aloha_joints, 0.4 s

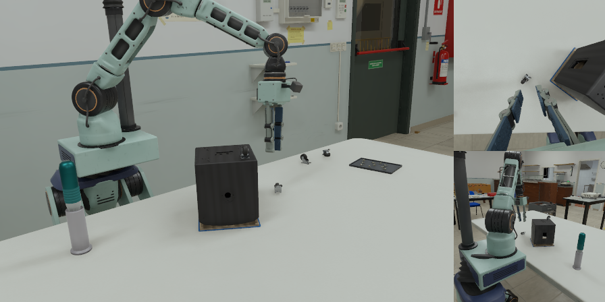R joints -41 36 7 84 -13 63 33, 440 375 908, 8 -11 -99, 34 -93 13, 33. Torso joints 280. Base. Camera 1262 -368 1216, -79 55 -28, 58 81 -5
[-0.724, 0.628, 0.124, 1.457, -0.232, 1.097, 0.582, 0.24, 0.280, 0.000, 0.000, 0.000]

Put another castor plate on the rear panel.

[-0.854, 0.640, 0.018, 1.475, -0.288, 1.082, 0.927, 0.24, 0.280, 0.000, 0.000, 0.000]
